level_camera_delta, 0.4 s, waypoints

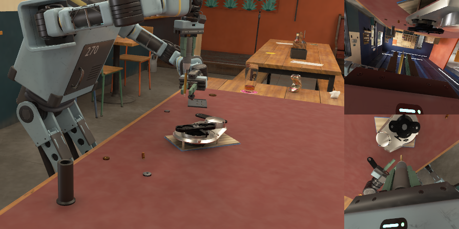R 70 212 1516, 0 100 0, -75 1 -66, 31. L 81 371 1566, -30 19 -94, 95 -5 -31, 22. Base. Camera 532, 2 29 96, 100 -6 0

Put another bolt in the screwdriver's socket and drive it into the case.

R509525419500499500469 L515504566507514452500 B500499500
